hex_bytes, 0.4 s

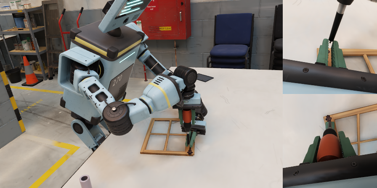R 130 578 928, 0 100 0, -98 0 21, 38. L 135 704 941, -38 34 -86, -91 0 41, 8. Base. Camera 755, -5 42 91, 99 11 0

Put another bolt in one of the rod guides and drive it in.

800800800800800800FFF75488274A80266C7FEEAC800800800
